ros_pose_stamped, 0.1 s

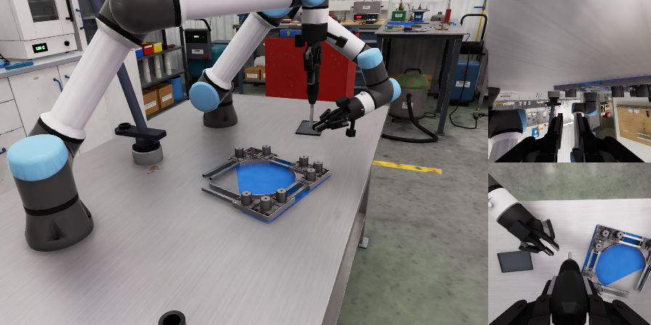R 510 209 1033, 0 1 -100, -2 -100 -1, 34. L 527 275 846, -71 -61 -34, 65 -76 1, 20. Camera 791 -895 1283, -39 81 -43, 91 41 -4
right_pose: {position: {x: 0.5099, y: 0.2090, z: 1.0330}, orientation: {x: -1.000, y: 0.009, z: 0.001, w: 0.005}}
right_gripper: {position: 0.0336}
left_pose: {position: {x: 0.5270, y: 0.2751, z: 0.8460}, orientation: {x: 0.770, y: 0.281, z: -0.537, w: 0.200}}
left_gripper: {position: 0.0199}

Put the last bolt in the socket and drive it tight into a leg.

right_pose: {position: {x: 0.5455, y: 0.1728, z: 1.0409}, orientation: {x: -0.995, y: 0.096, z: 0.001, w: 0.005}}
right_gripper: {position: 0.0246}
left_pose: {position: {x: 0.5176, y: 0.3093, z: 0.8584}, orientation: {x: 0.824, y: 0.301, z: -0.451, w: 0.167}}
left_gripper: {position: 0.0274}
